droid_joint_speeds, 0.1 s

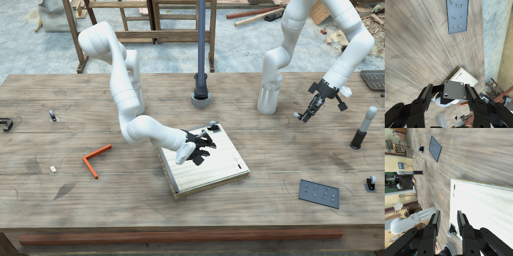R joints -1 50 -25 78 -34 67 24, 509 7 948, -33 70 -63, 23 -59 -78, 32. L joints -29 11 9 116 -35 65 -5, 393 387 1003, 21 -46 -87, 83 -38 40, 60. Camera 1311 -56 1812, -73 1 -69, 1 100 0

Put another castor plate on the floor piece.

[0.00, 0.00, 0.00, 0.00, 0.00, 0.00, 0.00, 0.62, 0.35, 0.08, -0.14, 0.16, -0.38, -0.31, -0.82, 0.42]
